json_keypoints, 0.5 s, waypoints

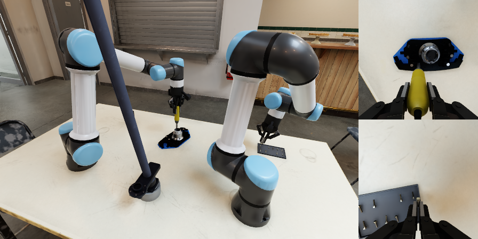R 485 -470 77, -14 19 -97, 18 97 16, 2. L 473 43 184, -1 -1 -100, -94 34 0, 29. Camera -506 -309 682, 83 28 -48, 33 -94 1
{"right": {"points": [501.8, -492.1, 193.9, 483.0, -480.3, 75.5, 487.0, -458.8, 79.0]}, "left": {"points": [473.3, 43.6, 303.9, 449.5, 51.3, 184.0, 495.6, 34.4, 183.8]}}

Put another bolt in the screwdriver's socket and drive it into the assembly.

{"right": {"points": [523.9, -438.7, 180.1, 480.2, -394.2, 77.0, 489.0, -376.8, 82.8]}, "left": {"points": [471.5, 43.3, 302.9, 453.9, 49.6, 182.8, 491.0, 35.9, 183.1]}}
